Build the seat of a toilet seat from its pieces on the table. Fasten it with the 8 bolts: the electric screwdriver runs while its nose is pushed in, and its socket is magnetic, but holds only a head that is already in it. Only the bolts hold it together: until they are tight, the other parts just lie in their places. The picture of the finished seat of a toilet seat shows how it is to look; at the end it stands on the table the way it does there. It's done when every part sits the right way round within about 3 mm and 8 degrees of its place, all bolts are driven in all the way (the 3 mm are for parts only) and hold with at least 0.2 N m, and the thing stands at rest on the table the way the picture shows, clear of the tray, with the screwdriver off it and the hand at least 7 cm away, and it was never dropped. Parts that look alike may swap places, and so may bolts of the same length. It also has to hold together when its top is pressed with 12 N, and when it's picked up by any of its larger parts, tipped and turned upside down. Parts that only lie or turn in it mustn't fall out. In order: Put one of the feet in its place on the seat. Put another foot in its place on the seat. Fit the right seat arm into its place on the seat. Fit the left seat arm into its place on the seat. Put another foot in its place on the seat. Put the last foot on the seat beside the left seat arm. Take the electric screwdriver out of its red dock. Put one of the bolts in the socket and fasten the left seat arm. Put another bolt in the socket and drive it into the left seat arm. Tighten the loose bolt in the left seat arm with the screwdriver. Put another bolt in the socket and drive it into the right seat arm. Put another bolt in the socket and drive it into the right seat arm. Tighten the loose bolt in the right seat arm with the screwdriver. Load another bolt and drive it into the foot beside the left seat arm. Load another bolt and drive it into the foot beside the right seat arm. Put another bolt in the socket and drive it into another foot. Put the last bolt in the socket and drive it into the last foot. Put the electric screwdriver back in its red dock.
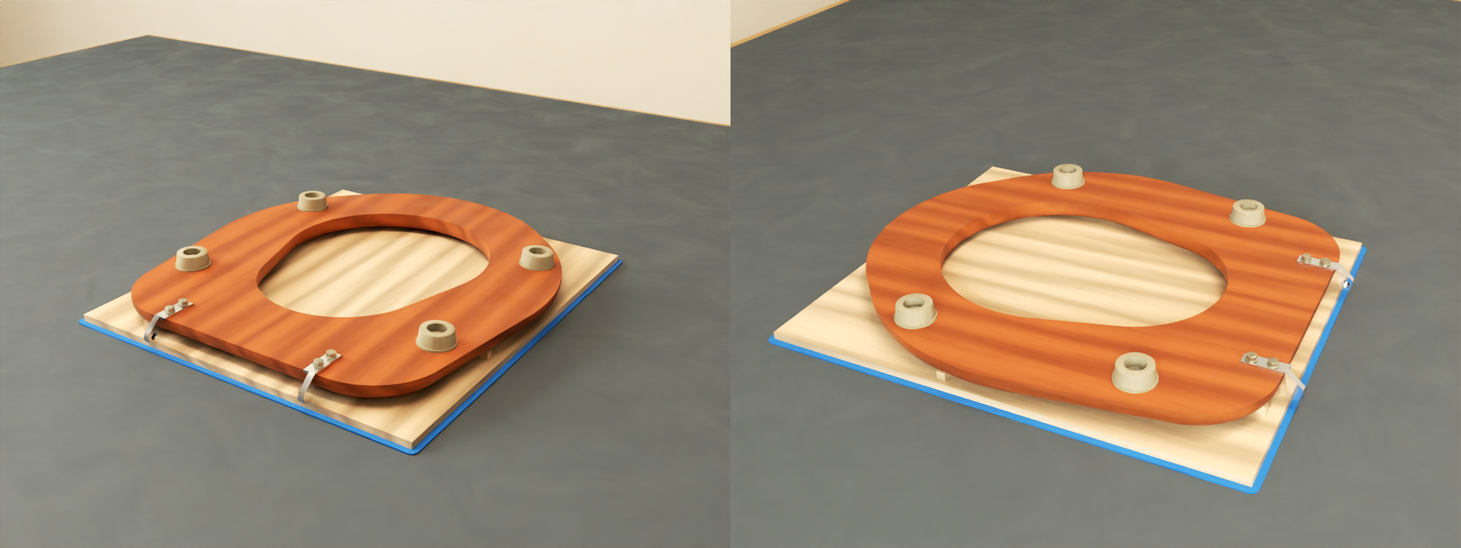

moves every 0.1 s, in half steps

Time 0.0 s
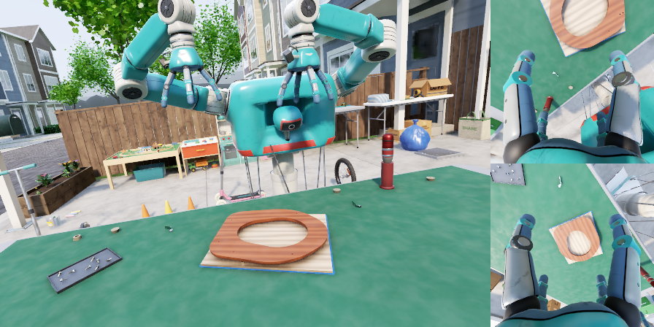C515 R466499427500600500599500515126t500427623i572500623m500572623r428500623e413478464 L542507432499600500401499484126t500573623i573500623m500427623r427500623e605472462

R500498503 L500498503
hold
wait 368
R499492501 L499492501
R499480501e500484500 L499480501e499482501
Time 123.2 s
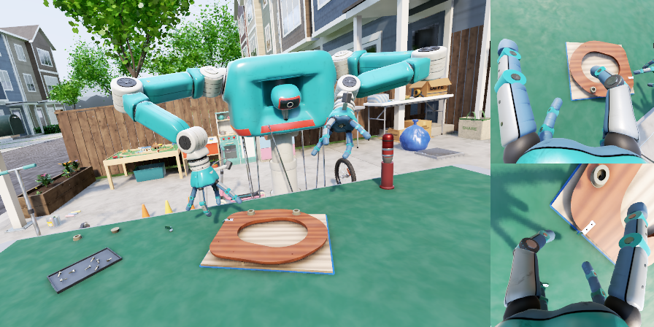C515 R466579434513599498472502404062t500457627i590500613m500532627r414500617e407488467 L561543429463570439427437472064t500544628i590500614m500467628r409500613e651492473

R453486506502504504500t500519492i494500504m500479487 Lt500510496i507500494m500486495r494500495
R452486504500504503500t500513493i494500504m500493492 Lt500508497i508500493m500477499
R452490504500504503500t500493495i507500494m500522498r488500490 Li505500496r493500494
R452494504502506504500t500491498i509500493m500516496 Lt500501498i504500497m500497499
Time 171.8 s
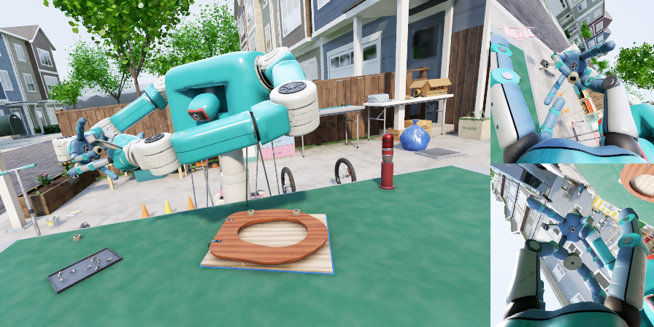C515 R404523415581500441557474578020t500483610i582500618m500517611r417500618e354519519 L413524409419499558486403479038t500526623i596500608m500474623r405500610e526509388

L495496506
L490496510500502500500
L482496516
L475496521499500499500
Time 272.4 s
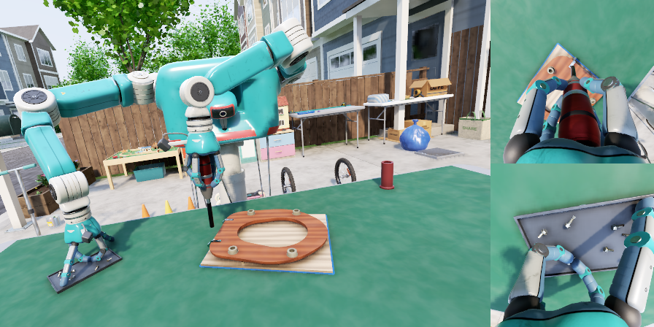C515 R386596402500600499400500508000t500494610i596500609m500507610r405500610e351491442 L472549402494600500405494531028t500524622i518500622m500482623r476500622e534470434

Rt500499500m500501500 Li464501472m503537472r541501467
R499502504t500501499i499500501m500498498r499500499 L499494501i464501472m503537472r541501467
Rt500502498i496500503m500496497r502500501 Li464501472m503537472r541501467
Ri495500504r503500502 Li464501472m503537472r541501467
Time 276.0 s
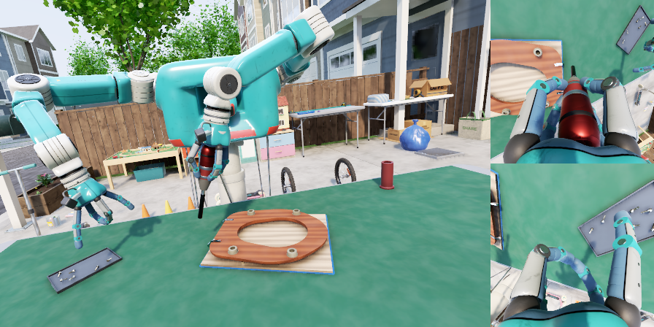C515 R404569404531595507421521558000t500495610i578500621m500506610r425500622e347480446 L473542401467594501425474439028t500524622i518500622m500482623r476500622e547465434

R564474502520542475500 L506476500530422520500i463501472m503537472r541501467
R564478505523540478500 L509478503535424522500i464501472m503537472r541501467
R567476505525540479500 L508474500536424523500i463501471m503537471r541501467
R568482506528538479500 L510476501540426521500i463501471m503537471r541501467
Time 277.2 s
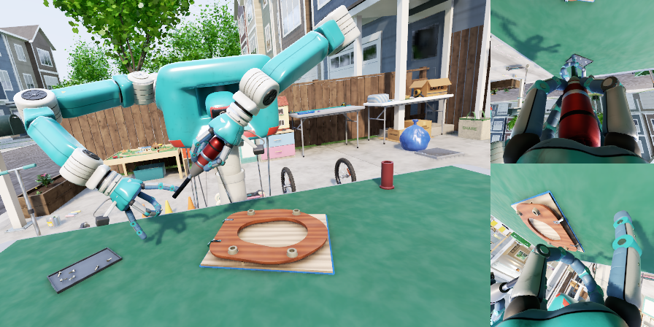C515 R438567406569571515478500598000t500495610i578500621m500506610r425500622e354492439 L471535402430571502544545422028t500524622i518500622m500482623r476500622e565466436

R500498503500500500500 L471518519i463501471m503537472r541501467
R500496503 L479510513500500500500i463501471m503537472r541501467
L489504509i463501471m503537472r541501467
Li463501471m503537472r541501467
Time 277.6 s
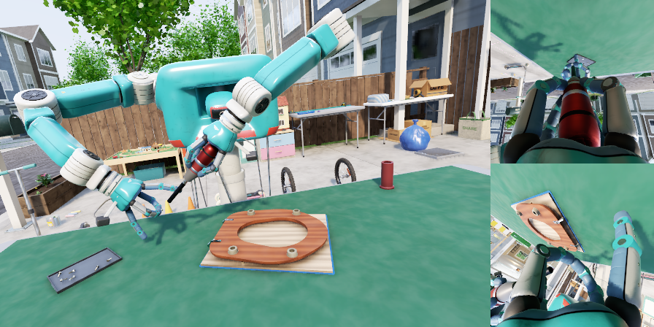C515 R438567406569571515478500598000t500495610i578500621m500506610r425500622e354492439 L467539405430571502545547424028t500524622i518500622m500482623r476500622e561468435

Li463501471m503537472r541501467
Li463501471m503537472r541501467
Li463501471m503537472r541501467
Li463501471m503537472r541501467
Rt500504497 Li463501471m503537472r541501467
Li463501471m503537472r541501467
Li463501471m503537472r541501467
Li463501471m503537472r541501467
Li463501471m503537472r541501467
Li463501471m503537472r541501467
Li463501471m503537472r541501467
Li463501471m503537472r541501467
Li463501471m503537472r541501467
Li463501471m503537472r541501467
Li463501471m503537472r541501467
Li463501471m503537472r541501467
L494498503497502500500i463501471m503537472r541501467
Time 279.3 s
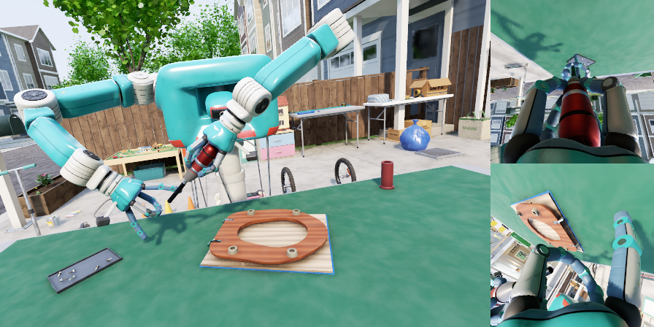C515 R438567406569571515478500598000t500495610i578500621m500506610r425500622e354492439 L467539405430571502545547424028t500524622i518500622m500482623r476500622e561468435

L492502503492506500500i463501471m503537472r541501467
L486508503487512502500i463501471m503537472r541501467
L483512503484514502500i463501471m503537472r541501467
L486510503486512500500i463501471m503537472r541501467
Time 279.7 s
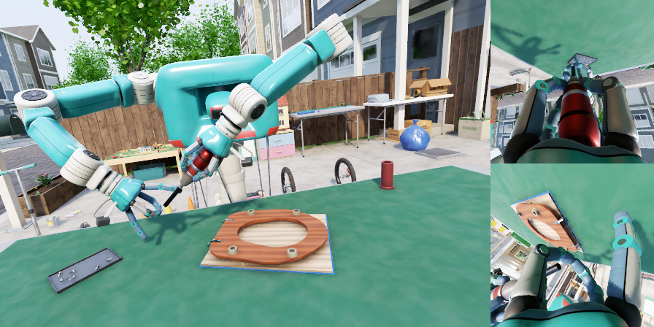C515 R438567406569571515478500598000t500495610i578500621m500506610r425500622e354492439 L463542405429570501537539416028t500524622i518500622m500482623r476500622e559471434

L492504503489510500500i463501471m503537472r541501467
L494500503i463502471m503537472r541501467
Li463502471m503537472r541501467
R499496501 Li463502471m503537472r541501467
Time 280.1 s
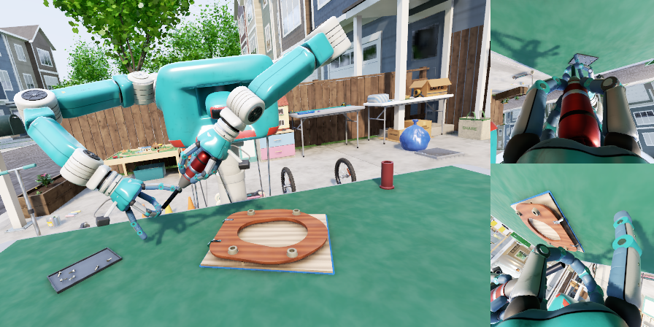C515 R438567406569571515478500598000t500495610i578500621m500506610r425500622e354492439 L462543405429570501534536413028t500524622i518500622m500482623r476500622e558472434

Li463502471m503537472r541501467
Li463502471m503537472r541501467
Li463502471m503537472r541501467
Li463502471m503537472r541501467
Li463502471m503537472r541501468
Li463502471m503537472r541501468
Li463502471m503537472r541501467
Li463502471m503537472r541501467
Li463502471m503537472r541501468
Li463502471m503537472r541501468
L499496504i463502471m503536472r541501468
L497498503i463502471m503536472r541501468
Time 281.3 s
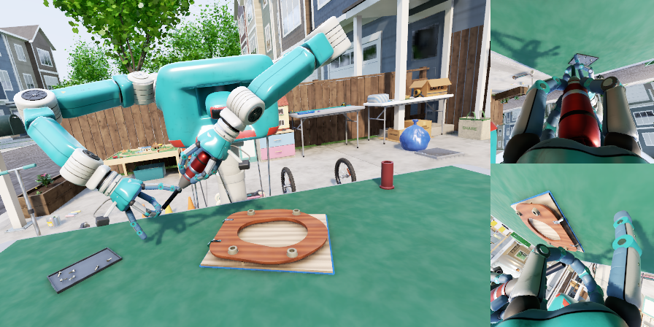C515 R438567406569571515478500598000t500495610i578500621m500506610r425500622e354492439 L462543405429570501534536413028t500524622i518500622m500482623r476500622e558472434

L494500503i463502471m503536472r541501468
L494500503i463502471m503537472r541501468
L496500504i463502471m503536472r541501468
L496498504i463502471m504536472r541502468
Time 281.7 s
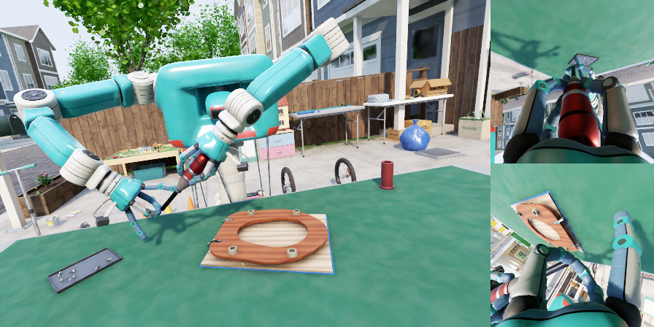C515 R438567406569571515478500598000t500495610i578500621m500506610r425500622e354492439 L461544406429570501534536413028t500524622i518500622m500482623r476500622e557473434

L496498504i463502471m504536472r541502468
L496498504i463502471m504536472r541502468
L496500504i463502471m504536472r541502468
R501494501 L494500503i463502471m504536472r541502468
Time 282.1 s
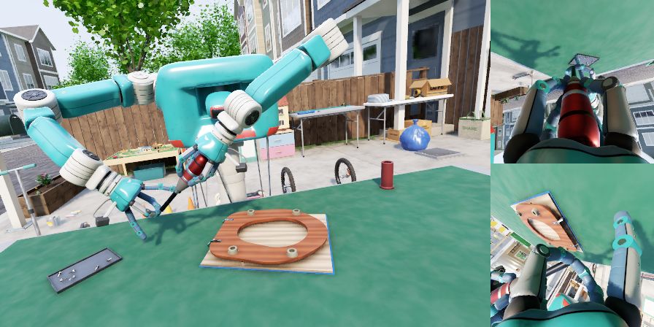C515 R438567406569571516478500598000t500495610i578500621m500506611r425500622e354492439 L460545406429570501535536413028t500524622i518500622m500482623r476500622e556473433

Li463502471m504536472r541502468
L497498503i463502471m504536472r541502468
Li463502471m504536472r541502468
Li463502471m504536472r540502468
Li463502471m504536472r540502468
Li463502471m504536472r540502468
Li463502471m504536472r540502468
Li463502471m504536472r540502468
Li463502471m504536472r540502468
Li463502471m504536472r540502468
Li463502471m504536472r540502468
Li463502471m504536472r540502468
Li463502471m504536472r540502468
Li463502471m504536472r540502468
Li463502471m504536472r540502468
Li463502471m504536472r540502468
Li463502471m504536472r540502468
Li463502471m504536472r540502468
Li463502471m504536472r540502468
Li463502471m504536472r540502468
Li463502471m504536472r540502468
Li463502471m504536472r540502468
Li463502471m504536472r540502468
Li463502471m504536472r540502468
Li463502471m504536472r540502468
Li463502471m504536472r540502468
Li463502471m504536472r540502468
Li463502470m504536472r540502468
Li463502470m504536472r540502468
Li463502471m504536472r540502468
Li463502471m504536472r540502468
R504494501t500502499m500496497 Li463502470m504536472r540502468
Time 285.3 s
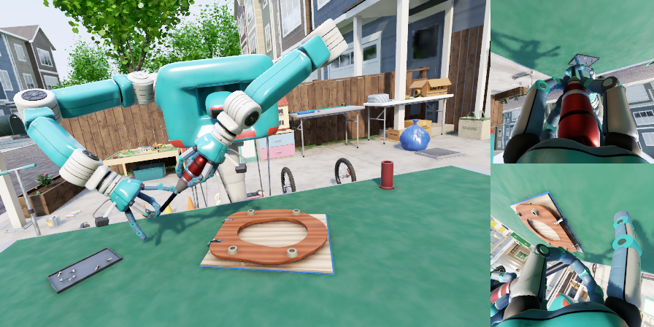C515 R438568406569571516478500598000t500495610i578500621m500506611r425500622e354492439 L460545406429570501535536413028t500524622i518500622m500482623r476500622e556474433

Rt500500501m500499500 Li463502470m504536472r540502468
Rt500498500m500502500 Li463502470m504536472r540502468
Rt500497500m500503500 Li463502471m504536472r540502468
Rt500496500m500504500 Li463502471m504536472r540502468
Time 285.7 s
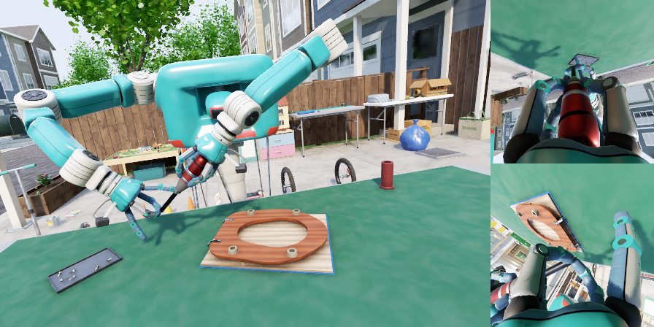C515 R438568406569571516478500598000t500494610i578500621m500507611r425500622e354492439 L460545406429570501535536413028t500524622i518500622m500482623r476500622e556474433

Rm500503500 Li463502470m504536472r540502468
Rt500497500 Li463502470m504536472r540502468
Ri501500499r499500499 Li463502470m504536472r540502468
R499494501t500496500i507500496m500503500r491500495 L501494501i463502471m504536473r540502468
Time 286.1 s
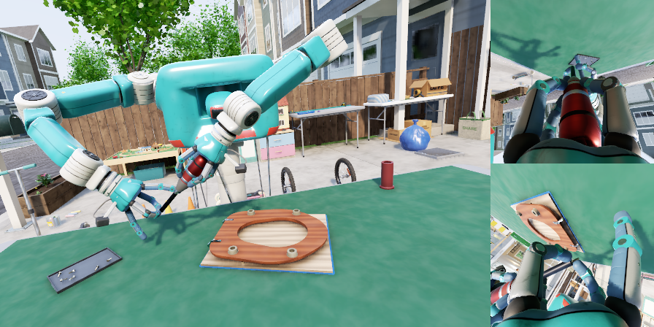C515 R438568406569571515478500598007t500490611i578500621m500511611r425500622e354492439 L460545406429570501534536413028t500524622i518500622m500482623r476500622e556474433

R494492503i511500493m500504499r486500492 L506490500i463502471m504536473r540502468
R483488503499498501500t500496500i511500493m500505499r486500492 L511484497497502500500i463502470m504536472r540502468
R470482500496496502500t500498500i510500493m500503500r490500493 L518478492493506499500i463502470m504536472r540502468
R456478494490492505500i509500493m500501501r492500494 L522478491484516493500i463502470m504536472r540502468
